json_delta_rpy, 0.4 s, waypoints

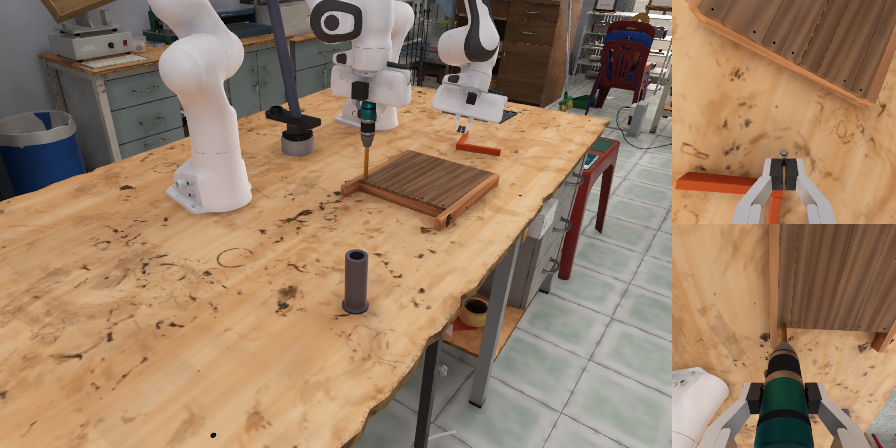R 321 -109 202, 0 -1 -100, 100 0 0, 35. L 411 249 86, 6 -50 -87, -92 -37 15, 2. Camera 935 -1072 560, -51 70 -50, 80 59 0

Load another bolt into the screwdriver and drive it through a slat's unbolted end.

{"right": {"position": {"x": -0.5, "y": -0.4, "z": -5.2}, "rotation": {"roll": 0.3, "pitch": -0.1, "yaw": 0.0}, "grip": 0.00}, "left": {"position": {"x": 7.8, "y": -101.1, "z": 2.9}, "rotation": {"roll": -5.8, "pitch": -4.9, "yaw": -12.2}, "grip": 0.03}}
